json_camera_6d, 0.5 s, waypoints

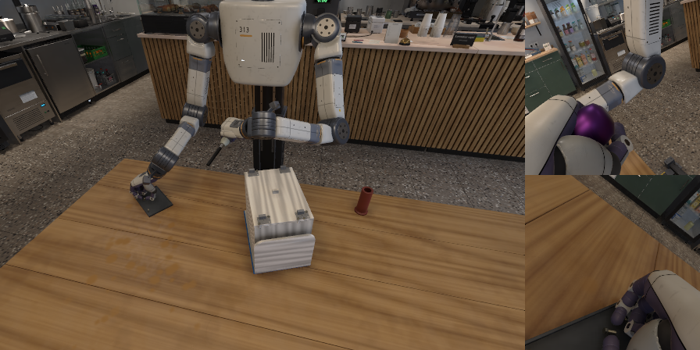R -464 98 1030, -7 83 55, -98 -15 10, 4, tips 17 34 106, 18 61 108, 7 44 74, -10 40 66, -21 39 59. L -100 -130 933, -12 39 91, 83 54 -12, 0, tips 36 -65 102, 19 -35 71, 5 -34 70, -9 -32 64, -22 -31 61. Base. Camera 712, 0 -79 -62
{"right": {"position": [-0.464, 0.098, 1.030], "rotation": [-0.168, 0.538, -0.826, -0.983, -0.154, 0.100], "gripper": 0.004, "thumb": [0.017, 0.034, 0.106], "index": [0.018, 0.061, 0.108], "middle": [0.007, 0.044, 0.074], "ring": [-0.010, 0.040, 0.066], "little": [-0.021, 0.039, 0.059]}, "left": {"position": [-0.100, -0.130, 0.933], "rotation": [0.536, -0.748, 0.391, 0.835, 0.538, -0.115], "gripper": 0.000, "thumb": [0.036, -0.065, 0.102], "index": [0.019, -0.035, 0.071], "middle": [0.005, -0.034, 0.070], "ring": [-0.009, -0.032, 0.064], "little": [-0.022, -0.031, 0.061]}, "base": [0.000, 0.000, 0.000]}

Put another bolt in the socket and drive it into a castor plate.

{"right": {"position": [-0.464, 0.100, 1.031], "rotation": [-0.159, 0.539, -0.827, -0.984, -0.150, 0.092], "gripper": 0.001, "thumb": [0.018, 0.039, 0.103], "index": [0.019, 0.055, 0.105], "middle": [0.007, 0.044, 0.070], "ring": [-0.010, 0.040, 0.062], "little": [-0.020, 0.039, 0.056]}, "left": {"position": [-0.101, -0.131, 0.932], "rotation": [0.536, -0.746, 0.395, 0.835, 0.538, -0.118], "gripper": 0.000, "thumb": [0.034, -0.070, 0.100], "index": [0.022, -0.042, 0.052], "middle": [0.007, -0.044, 0.056], "ring": [-0.010, -0.042, 0.056], "little": [-0.022, -0.040, 0.049]}, "base": [0.000, 0.001, 0.001]}
